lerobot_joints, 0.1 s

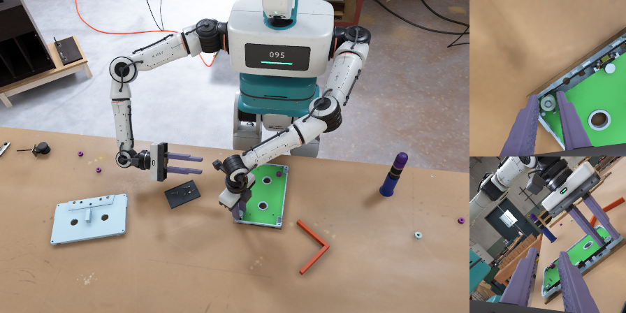R joints 77 63 -126 75 16 83 -87, 409 -233 131, 1 100 0, 64 0 -77, 31. L joints 87 -12 -108 48 100 -75 121, 514 -81 34, 0 0 -100, -88 47 0, 26. Torso joints 329. Base. Camera 1151 72 1210, -59 -14 -80, -16 99 -5
{"right_j1.pos": 77.2, "right_j2.pos": 62.8, "right_j3.pos": -125.5, "right_j4.pos": 74.8, "right_j5.pos": 15.8, "right_j6.pos": 82.8, "right_j7.pos": -87.4, "right_grip.pos": 25, "left_j1.pos": 86.6, "left_j2.pos": -11.8, "left_j3.pos": -108.4, "left_j4.pos": 48.0, "left_j5.pos": 99.6, "left_j6.pos": -74.5, "left_j7.pos": 120.9, "left_grip.pos": 21, "t1.pos": 329.0, "forward.pos": 0.0, "left.pos": 0.0, "turn_left.pos": 0.0}

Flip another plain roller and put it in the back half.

{"right_j1.pos": 77.7, "right_j2.pos": 64.4, "right_j3.pos": -124.3, "right_j4.pos": 74.3, "right_j5.pos": 12.3, "right_j6.pos": 82.5, "right_j7.pos": -86.8, "right_grip.pos": 25, "left_j1.pos": 88.2, "left_j2.pos": -11.3, "left_j3.pos": -107.5, "left_j4.pos": 49.6, "left_j5.pos": 99.9, "left_j6.pos": -75.7, "left_j7.pos": 121.7, "left_grip.pos": 21, "t1.pos": 330.0, "forward.pos": 0.0, "left.pos": -0.1, "turn_left.pos": 0.0}
